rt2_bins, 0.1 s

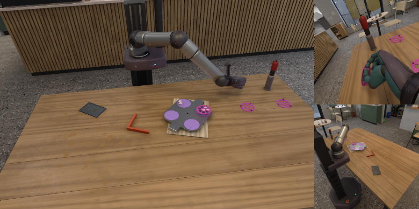R 271 639 74, -80 29 -53, 34 94 0, 0, tips 18 36 106, 19 55 107, 7 44 66, -10 42 59, -22 41 53. Base. Camera 1452 13 877, -78 5 -62, 10 99 -4

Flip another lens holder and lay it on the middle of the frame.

0 129 128 126 130 135 128 255 128 128 128 128 128 128 128 128 128 128 128 128 128 128 128 128 128 128
